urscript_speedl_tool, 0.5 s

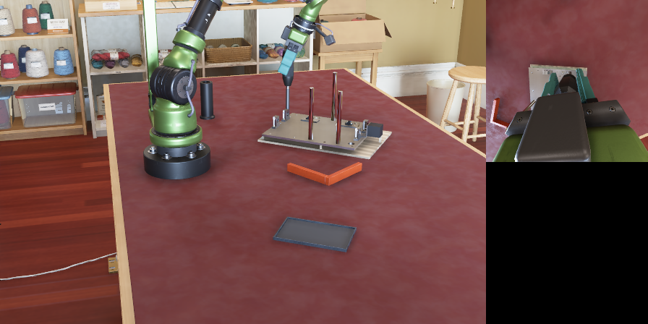R 118 440 1841, -37 92 8, 23 1 97, 37. Camera 617, 0 37 93, 100 1 0

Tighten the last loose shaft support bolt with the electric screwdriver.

speedl(in_tool([0.001, 0.000, -0.001, 0.00, 0.00, 0.00]), a=5)
rq_move(200)
